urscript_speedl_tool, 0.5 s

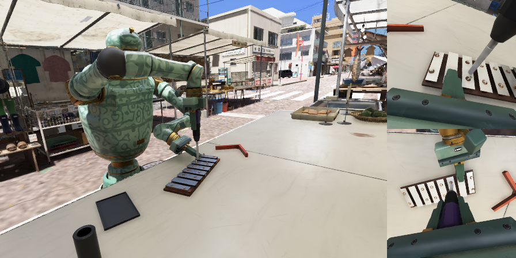R -1 193 792, 1 100 0, 44 -1 90, 29. L 1 342 836, 80 47 -39, -43 -1 -90, 0. Base. Camera 374, -1 25 97, 100 5 0

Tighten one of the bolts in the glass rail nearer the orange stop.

speedl(in_tool([0.010, -0.003, 0.004, 0.02, 0.01, 0.00]), a=5) # right
rq_move(212) # right
speedl(in_tool([0.000, 0.000, 0.000, 0.00, 0.00, 0.00]), a=5) # left
rq_move(255) # left
set_base([0.000, 0.000, 0.000])
